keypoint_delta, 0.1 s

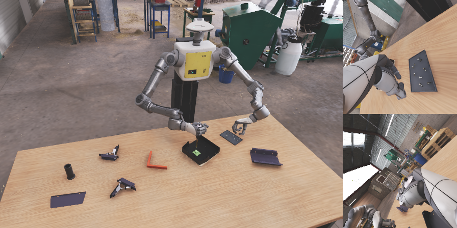R 276 913 1147, 96 -4 28, 28 -3 -96, 0, tips 22 61 117, 21 38 77, 6 37 76, -10 33 70. L 520 1052 1237, -20 92 -34, 92 5 -39, 2, tips 17 -37 122, 19 -65 124, 7 -46 80, -11 -44 71. Base. Camera 1892, 2 58 81, 100 -4 0

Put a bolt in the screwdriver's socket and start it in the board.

R500499500500501500500501500t502510495i501511483m500511484r499512486 L503503494517511534517512534t500500500i500500500m500500500r500500500 B500500500
